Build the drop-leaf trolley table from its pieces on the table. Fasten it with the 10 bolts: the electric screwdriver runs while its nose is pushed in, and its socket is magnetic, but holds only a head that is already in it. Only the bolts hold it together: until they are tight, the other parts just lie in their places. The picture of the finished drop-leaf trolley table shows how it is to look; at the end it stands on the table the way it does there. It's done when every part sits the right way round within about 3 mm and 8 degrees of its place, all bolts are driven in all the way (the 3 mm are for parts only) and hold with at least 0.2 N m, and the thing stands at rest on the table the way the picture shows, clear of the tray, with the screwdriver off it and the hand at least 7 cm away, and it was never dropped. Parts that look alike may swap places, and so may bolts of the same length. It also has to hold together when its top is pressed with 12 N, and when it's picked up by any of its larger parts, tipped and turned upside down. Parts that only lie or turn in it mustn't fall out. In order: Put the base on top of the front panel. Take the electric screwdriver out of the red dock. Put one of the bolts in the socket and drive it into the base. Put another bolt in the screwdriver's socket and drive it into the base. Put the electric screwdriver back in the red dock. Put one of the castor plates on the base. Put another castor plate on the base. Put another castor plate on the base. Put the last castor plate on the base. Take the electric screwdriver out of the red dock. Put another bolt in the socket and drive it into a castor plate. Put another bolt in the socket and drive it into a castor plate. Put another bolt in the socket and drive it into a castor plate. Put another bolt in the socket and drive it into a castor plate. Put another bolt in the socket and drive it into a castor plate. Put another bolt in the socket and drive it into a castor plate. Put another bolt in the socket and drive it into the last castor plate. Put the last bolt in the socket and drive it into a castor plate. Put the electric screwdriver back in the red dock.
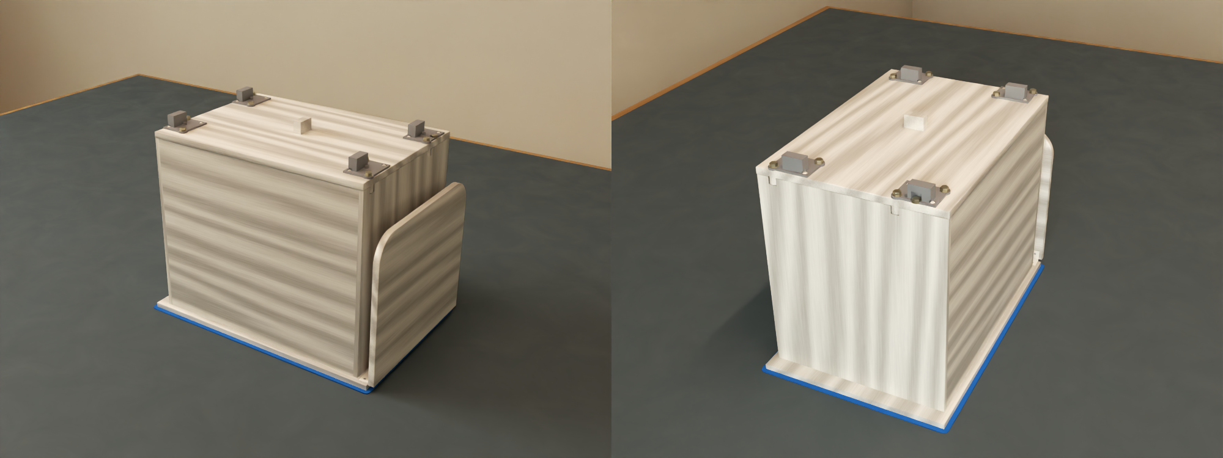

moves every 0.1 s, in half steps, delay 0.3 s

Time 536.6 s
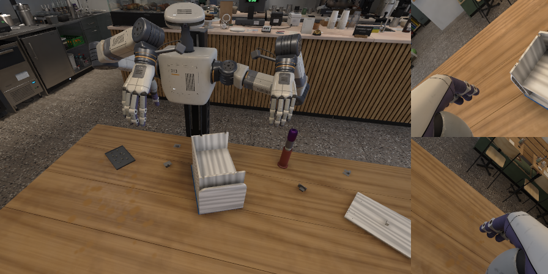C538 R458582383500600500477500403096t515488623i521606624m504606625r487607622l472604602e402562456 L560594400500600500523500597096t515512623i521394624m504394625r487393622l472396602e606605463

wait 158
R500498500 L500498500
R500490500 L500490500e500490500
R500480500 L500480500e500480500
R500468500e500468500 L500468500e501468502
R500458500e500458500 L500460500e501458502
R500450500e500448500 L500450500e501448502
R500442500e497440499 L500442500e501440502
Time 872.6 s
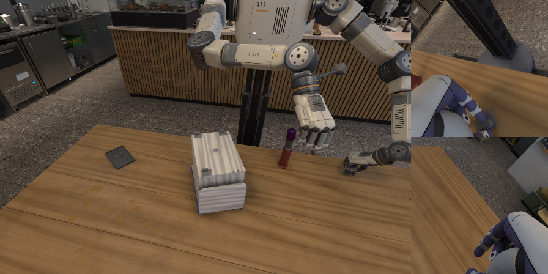C538 R571588348503600496517496402008t514531624i515563626m506544574r490540566l479539560e500549427 L665673403501600500566500425000t515464623i516442624m506456572r490460564l479461558e684568438

L500502500m500500497r500500497l500500498
L500504500m500500497r500499498l500499498
Li500503499
Lt500497499r500499499l500499499
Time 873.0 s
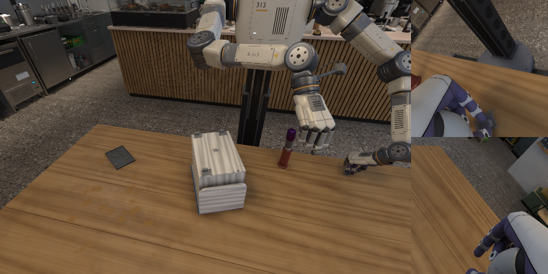C538 R571588348503600496517496402008t514531624i515563626m506544574r490540566l479539560e500549427 L665673403501600500566500425000t516463623i516443624m507456569r490460561l479461555e684568438

Lm500500499
hold
hold
hold
hold
hold
L500502500
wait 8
L500498500
L500486500
L500470500500498500500
L500452500500496500500
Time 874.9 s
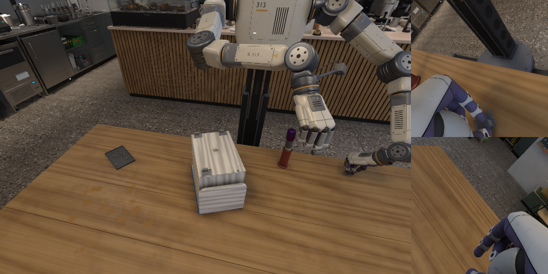C538 R571588348503600496517496402008t514531624i515563626m506544574r490540566l479539560e500549427 L665674404501600500566500425000t515463623i516443624m507456566r490459559l479460553e684569438

L496440502500490500500
L484436503500478500500
L469436504500466500500
L455440506500460500500
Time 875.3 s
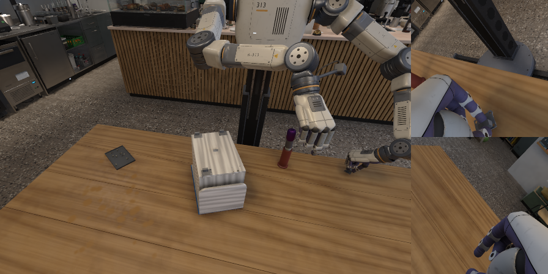C538 R571588348503600496517496402008t514531624i515563626m506544574r490540566l479539560e500549427 L665667404501600500568499426000t515463623i516443624m507456566r490459559l479460553e690563441

L444440506500458500500
L435440506501458502500
L437440505501458502500
L444440502501458502500
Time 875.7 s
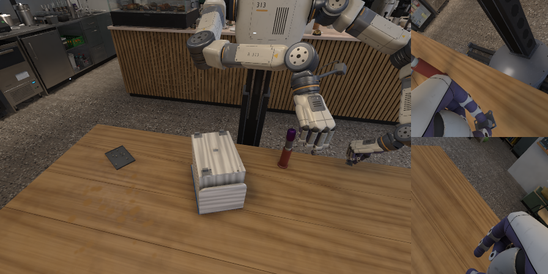C538 R571588348503600496517496402008t514531624i515563626m506544574r490540566l479539560e500549427 L658654405502600500583499444000t515463623i516443624m507456566r490459559l479460553e697554446

L454440498499458503500
L462440497498460501500
L465440495500460500500
L468438492501458502500
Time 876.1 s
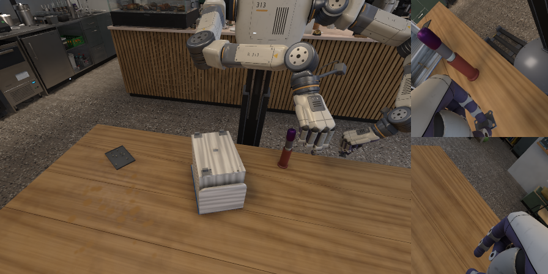C538 R571588348503600496517496402008t514531624i515563626m506544574r490540566l479539560e500549427 L646642405501600500595499470000t515463623i516443624m507456566r490459559l479460553e702545451

L469438489501458502500
L475436487500458500500
L478436485500458500500
L484438483500458500500
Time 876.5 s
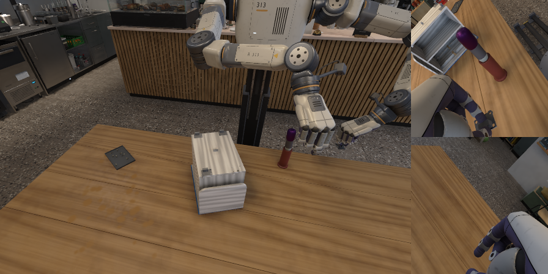C538 R571588348503600496517496402008t514531624i515563626m506544574r490540566l479539560e500549427 L640630404501600500600499498000t515463623i516443624m507456566r490459559l479460553e705538455

L489440479498460501500
L492440475499460503500
L491440473501458502500
L492440471500458500500
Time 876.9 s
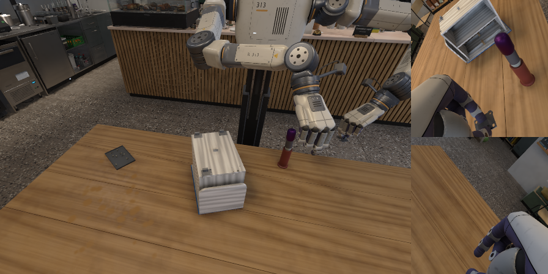C538 R571588348503600496517496402008t514531624i515563626m506544574r490540566l479539560e500549427 L636617401501600500596499527000t515463623i516443624m507456566r490459559l479460553e707531459

L493438468500458500500
L493440468500458500500
L490440467500458500500
L489438463500458500500
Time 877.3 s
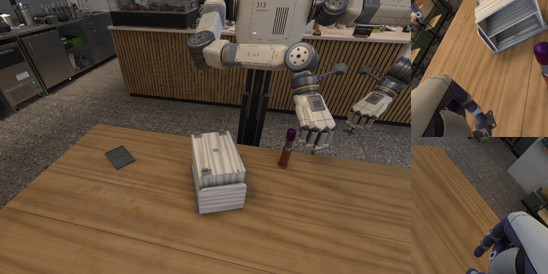C538 R571588348503600496517496402008t514531624i515563626m506544574r490540566l479539560e500549427 L634605396501600500585499553000t515463623i516443624m507456566r490459559l479460553e708526461

L490438461500460500500
L491436458500458500500
L490438456500458500500
L487440455500460500500
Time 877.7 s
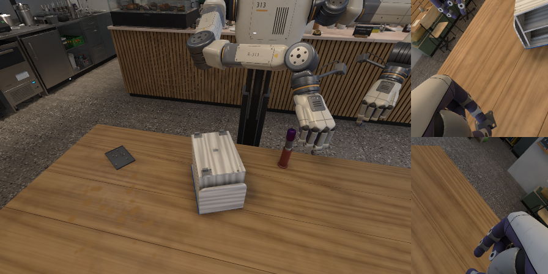C538 R571588348503600496517496402008t514531624i515563626m506544574r490540566l479539560e500549427 L632593389501600500566500575000t515463623i516443624m507456566r490459559l479460553e708527459

L489442455500460500500e482520453
L491448458500464500500
L491456465500470500500
L493472475500478500500
